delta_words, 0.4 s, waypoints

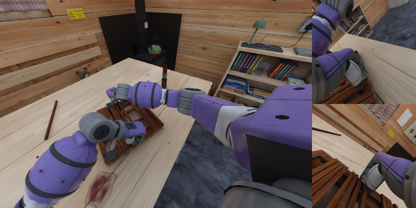R -266 452 471, -21 95 22, -67 -30 68, 0, tips 21 44 80, 18 45 123, 6 44 75, -10 40 66. L -76 448 209, -1 100 0, -81 -1 -58, 0, tips 21 -44 80, 17 -48 124, 6 -44 74, -10 -40 66. Base. Head -37 45. Camera 500, 0 71 70, 100 0 0

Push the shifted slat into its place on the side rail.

R right 2 down 1 away 1 tipaway 0t500500500i499502501m500500500 L down 1 away 1 tipaway 0t500500500i500499500m500500499r500500500 B500500500
